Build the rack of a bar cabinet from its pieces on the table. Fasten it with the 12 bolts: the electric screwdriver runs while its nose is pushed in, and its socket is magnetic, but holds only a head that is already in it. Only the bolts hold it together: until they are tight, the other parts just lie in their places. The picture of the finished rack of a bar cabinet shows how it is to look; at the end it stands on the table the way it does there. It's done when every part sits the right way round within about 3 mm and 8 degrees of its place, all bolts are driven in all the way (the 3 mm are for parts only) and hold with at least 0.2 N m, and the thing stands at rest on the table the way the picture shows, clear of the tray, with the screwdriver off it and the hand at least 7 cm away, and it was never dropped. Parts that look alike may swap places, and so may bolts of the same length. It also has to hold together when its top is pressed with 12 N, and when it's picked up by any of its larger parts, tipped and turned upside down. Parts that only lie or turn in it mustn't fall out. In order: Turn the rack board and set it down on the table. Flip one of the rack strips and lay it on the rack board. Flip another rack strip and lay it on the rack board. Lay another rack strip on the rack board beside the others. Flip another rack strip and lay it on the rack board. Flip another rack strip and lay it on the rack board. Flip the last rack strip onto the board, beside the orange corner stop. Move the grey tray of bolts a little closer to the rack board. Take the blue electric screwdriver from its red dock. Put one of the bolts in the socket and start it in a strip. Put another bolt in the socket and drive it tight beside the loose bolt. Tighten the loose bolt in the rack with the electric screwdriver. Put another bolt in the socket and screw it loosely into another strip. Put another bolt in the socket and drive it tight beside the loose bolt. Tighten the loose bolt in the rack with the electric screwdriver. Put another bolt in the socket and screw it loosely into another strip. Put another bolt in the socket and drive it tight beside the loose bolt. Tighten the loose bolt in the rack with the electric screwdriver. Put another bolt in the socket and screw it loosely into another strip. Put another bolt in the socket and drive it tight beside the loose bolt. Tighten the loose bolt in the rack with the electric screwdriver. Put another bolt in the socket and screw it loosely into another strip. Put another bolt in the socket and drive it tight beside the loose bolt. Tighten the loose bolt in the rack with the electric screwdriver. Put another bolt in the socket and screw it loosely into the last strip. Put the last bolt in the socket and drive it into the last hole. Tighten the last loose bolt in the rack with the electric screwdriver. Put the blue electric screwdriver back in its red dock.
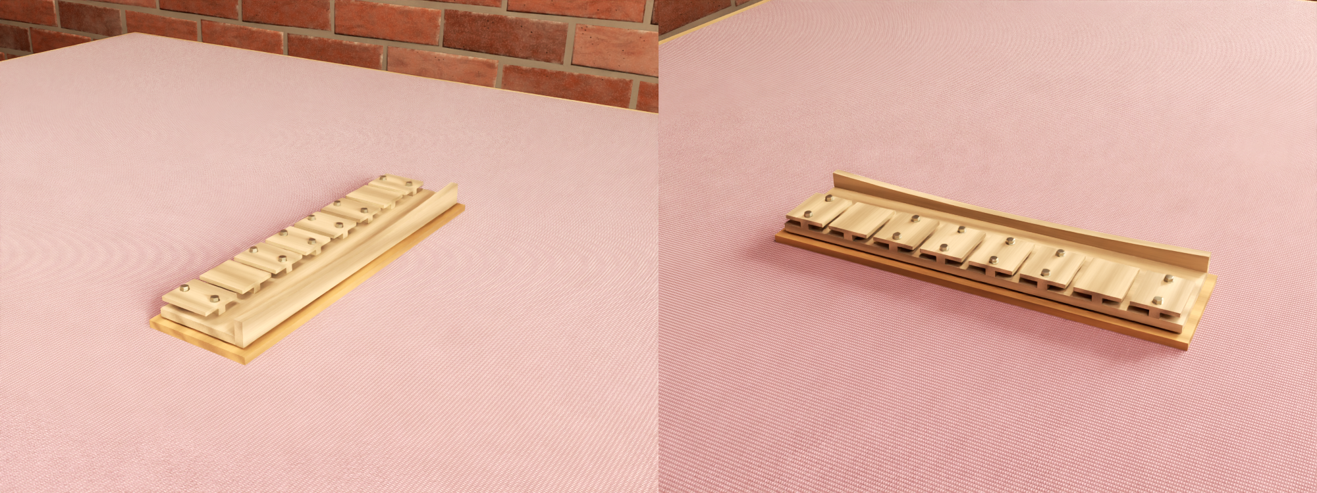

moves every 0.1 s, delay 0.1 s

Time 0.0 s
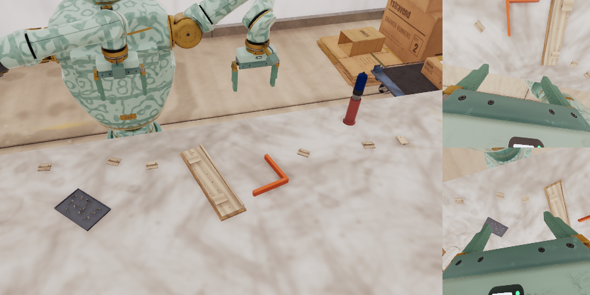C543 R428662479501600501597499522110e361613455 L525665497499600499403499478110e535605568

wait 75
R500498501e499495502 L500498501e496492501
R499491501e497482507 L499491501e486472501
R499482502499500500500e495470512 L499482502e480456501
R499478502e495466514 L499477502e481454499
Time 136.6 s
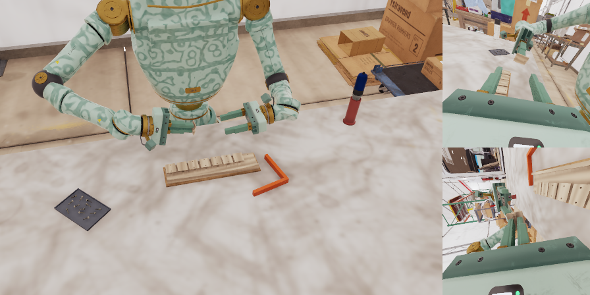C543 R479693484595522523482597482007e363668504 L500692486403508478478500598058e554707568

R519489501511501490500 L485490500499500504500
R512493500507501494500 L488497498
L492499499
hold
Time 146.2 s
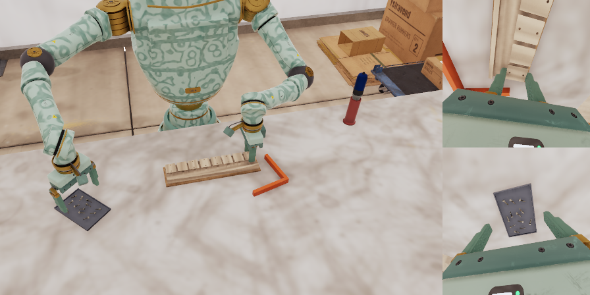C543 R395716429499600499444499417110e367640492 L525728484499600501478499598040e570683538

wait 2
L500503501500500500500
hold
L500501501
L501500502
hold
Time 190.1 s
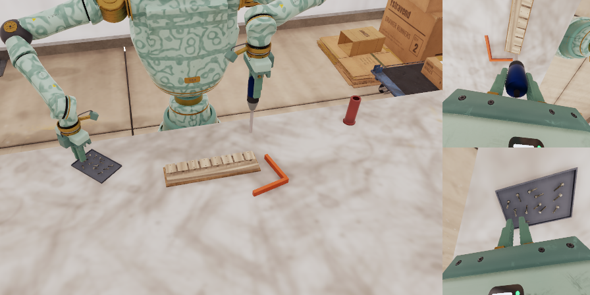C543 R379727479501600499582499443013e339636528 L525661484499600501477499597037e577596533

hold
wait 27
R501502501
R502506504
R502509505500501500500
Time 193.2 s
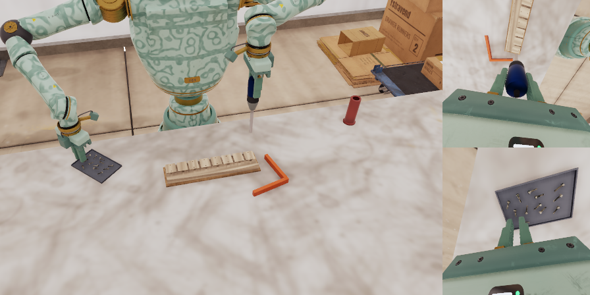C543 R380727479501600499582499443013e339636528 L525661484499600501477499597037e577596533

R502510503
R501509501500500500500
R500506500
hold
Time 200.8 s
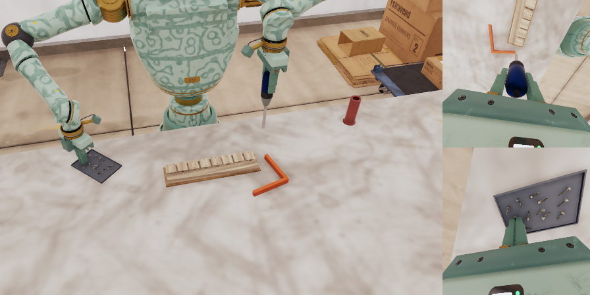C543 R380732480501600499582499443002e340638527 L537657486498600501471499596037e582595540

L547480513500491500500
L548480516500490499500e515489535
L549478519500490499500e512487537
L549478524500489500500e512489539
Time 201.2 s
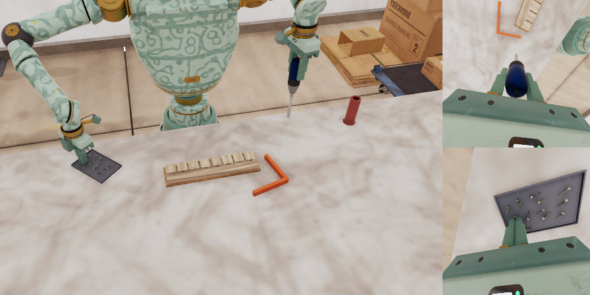C543 R380732480501600499582499443002e340638527 L557649491498600500458499591037e589590554

L548481529501489500500e511493541
L545483532501489499500e509495541
L542487533500489499500e508499541
L538489535500489499500e507502540
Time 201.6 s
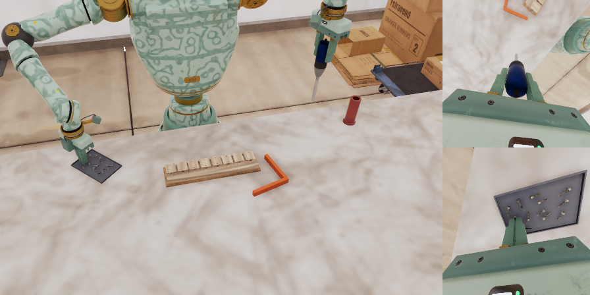C543 R380732480501600499582499443002e340638527 L575642502498600500445499584037e594587572

L534494537501490499500e507506539
L529499536501491500500e506509536
L524503535501492500500e505513534
L518507532501494499500e505516530
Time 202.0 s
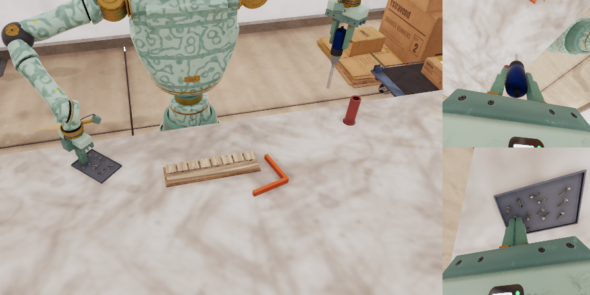C543 R380732480501600499582499443002e340638527 L590640517498600500434499575037e598591589

R499500500 L512510528501496499500e504518526
L507512524501497500500
L503515520501499500500e503520518
L499517516500501500500
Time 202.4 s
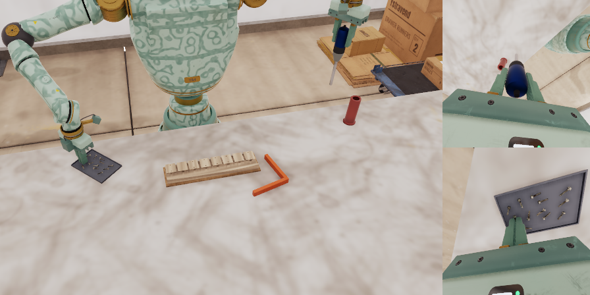C543 R380732480501600499582499443002e340638527 L596646530498600500429499570037e600600600

L493520513500504500500e503520511
L484523508501508500500e505525504
L477524501501511500500e507531493
L474520494500513500500e508535485
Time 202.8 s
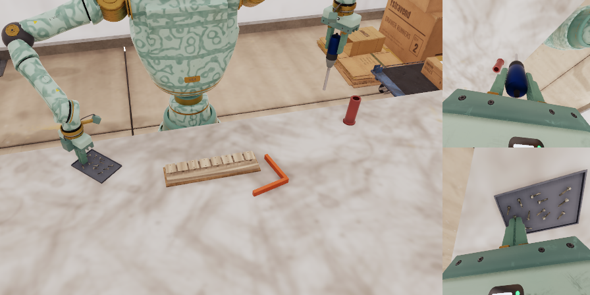C543 R380732480501600499582499443002e340638527 L593654534498600500433499574037e602609605

L475512491500513500500
L477507491500513500500e505523479
L478505491500512500500e503516480
L480503491500512500500e502511480
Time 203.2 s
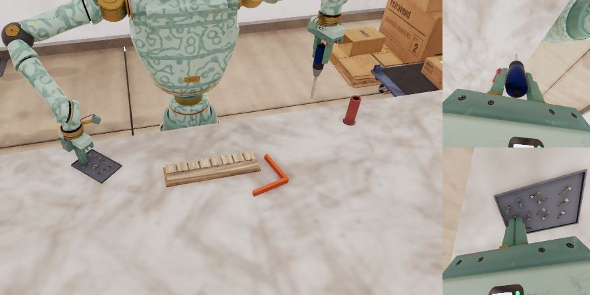C543 R380732480501600499582499443002e340638527 L582661531499600501449499586037e605622597

L481501491500511500500
L483499491500511501500e501505483
L485498493500510501500
L487497495499509500500e501499487
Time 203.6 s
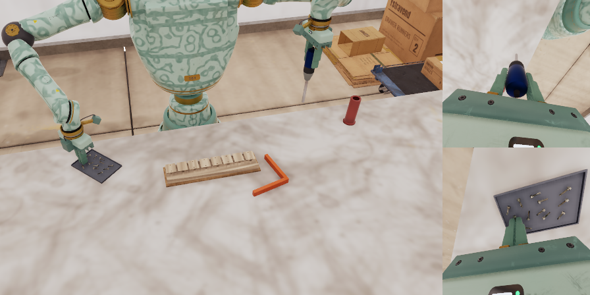C543 R380732480501600499582499443002e340637527 L574662526499600501465498594037e605626588

L488498496499507500500
L491497496500505500500
L494496497500504500500
L496498499500503500500e499497497
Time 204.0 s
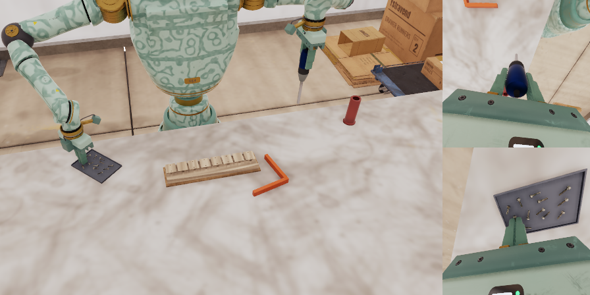C543 R380732480501600499582499443002e339638527 L569662524499600501475499597037e605627583

hold
hold
hold
hold
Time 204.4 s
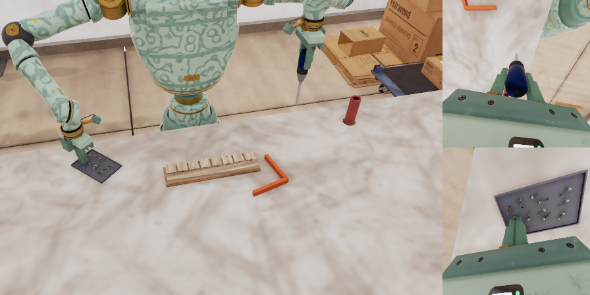C543 R380732480501600499582499443002e340638527 L568662524499600501478499598037e605626582

hold
hold
hold
hold
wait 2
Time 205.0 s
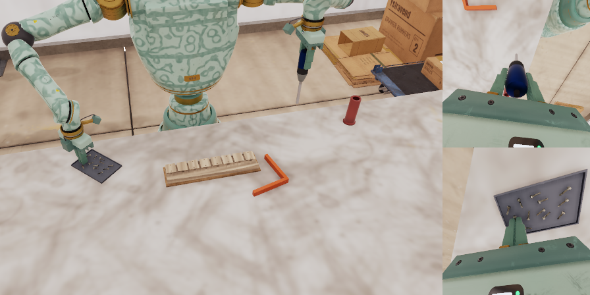C543 R380732480501600499582499443002e340638527 L568661524499600501478499597037e605626582

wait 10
R500496500 L493498499
R501492500 L485497498
R501487501 L474497495
R501482501 L465497493
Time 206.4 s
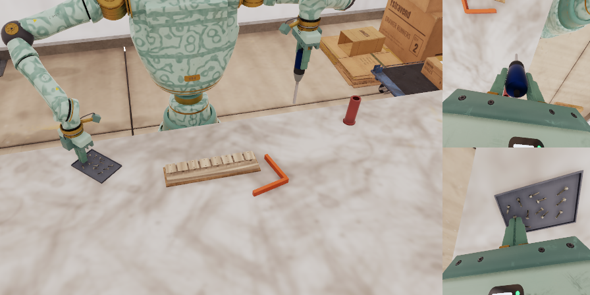C543 R380730480501600499582499443002e340637527 L564661523499600501478499597037e605626580

R507485501499503496500 L460498492
R516492502499508490500 L459498492
R527496504499512484500 L460498492
R538496506498516478500 L460497493e486492463
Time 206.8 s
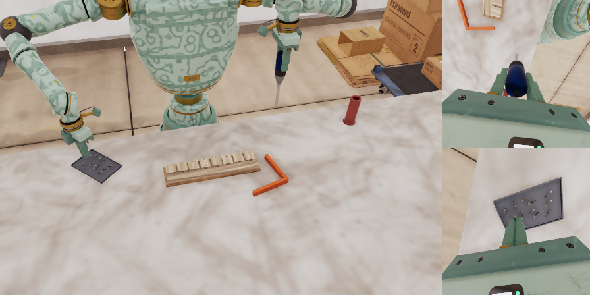C543 R385724481510599498577491436002e338634529 L547661519500600501478499597037e601627564

R544495507499518475500 L460497493
R544493507501518474500 L461496493
R544493506503518473500 L460497493
R544492506504517473500 L459497492
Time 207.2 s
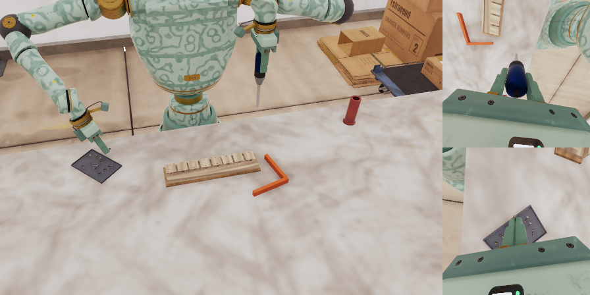C543 R402723483539592492554470421002e337634532 L532660517500600501478499597037e594624547

R544492507505515473500 L460498491
R545492508506515472500 L461498491
R544492507508514472500 L462497491e469498470
R543492506509512472500 L461496492
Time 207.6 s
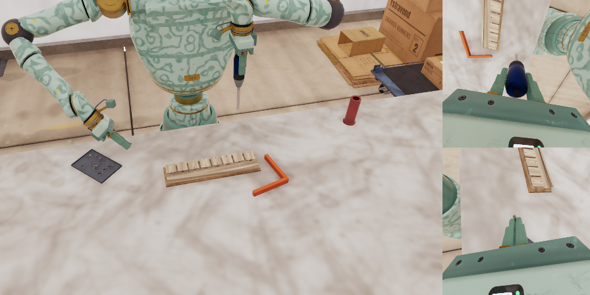C543 R424719486572568484515463408002e338638532 L513660512500600501478499597037e582621532

R542491506510511473500 L460497492
R541491507511510472500 L459497491
R540490508512508471500 L460497492e464498478
R539490506512507472500 L460498493
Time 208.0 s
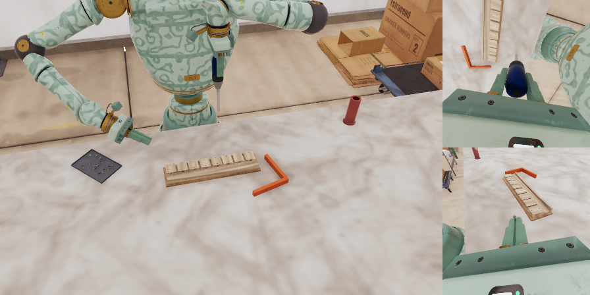C543 R442715489591537481488478403002e342652535 L496659509500600501478499597037e567618520

R540491504511505475500 L460498492
R542492504510503479500 L460498492
R541494500506501487500 L465503493
R538496495502500495500e524518488 L474510494e476513493
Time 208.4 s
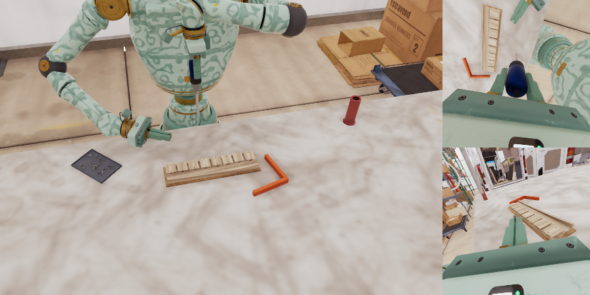C543 R460712491597507478478500402002e352673541 L478659506500600501478499597037e550617513

R529498495 L486512496
R519500497 L495510499
R509500499 L499505501
L500501501
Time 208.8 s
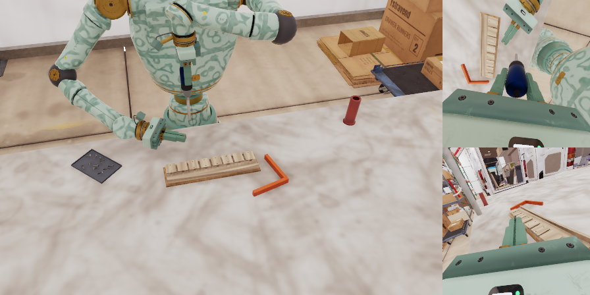C543 R471711489598505478478501402002e360679537 L473664504500600501478499597037e543622511

hold
hold
hold
hold
L500499500
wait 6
L500499495
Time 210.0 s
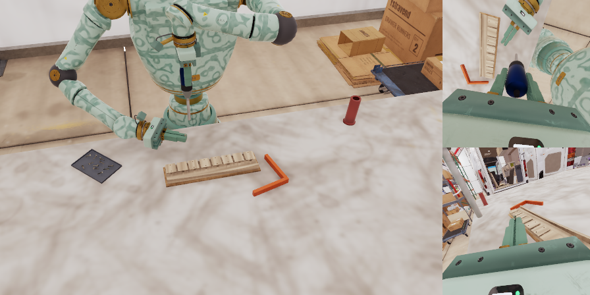C543 R471711488597505478478501402002e361679536 L473664504499600501478499597037e543622511

L499500484
L497502475
L495502471
L494502473
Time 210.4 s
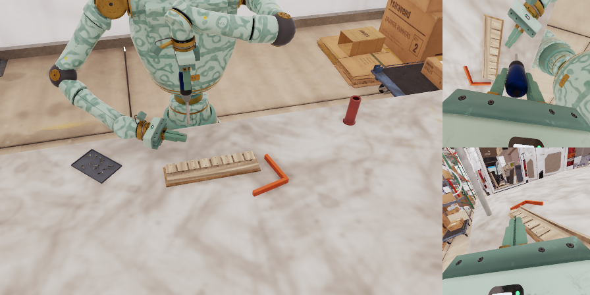C543 R471711488597505478478501402002e361679536 L472665498499600502478498597037e542624511

L496501481e491508499
L498500489
L500499496
R500499501
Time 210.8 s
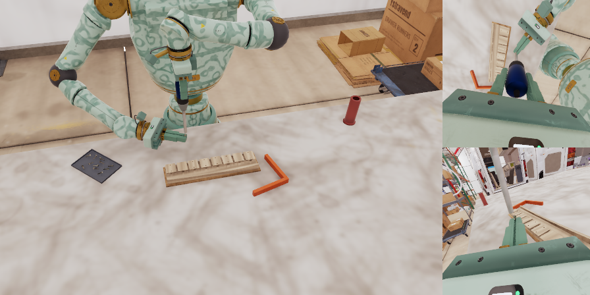C543 R471711488597505478478501402002e361679536 L471666489499600502478498597037e538626510

hold
hold
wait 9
L500501500
L500504500
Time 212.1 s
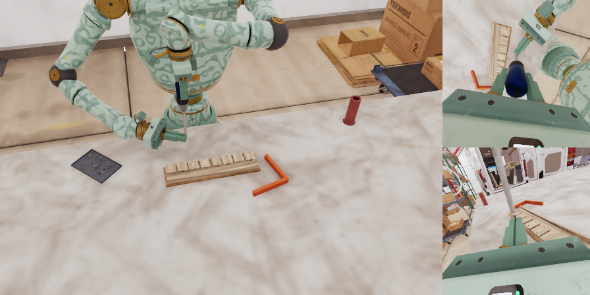C543 R471711489597505478478501402002e361679536 L471666489499600501478499597037e538626510

L500504500
L500503499
L500504500
L500505500
